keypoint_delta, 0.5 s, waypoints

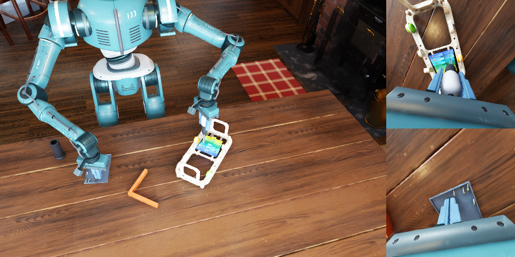R -370 1059 735, 0 100 0, -99 0 13, 2. L 70 914 900, 0 100 0, -55 0 84, 34. Base. Camera 1074, 2 72 69, 100 -2 0

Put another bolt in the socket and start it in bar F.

R500489500495501501504501500 L501506499518499473481500531 B500501500
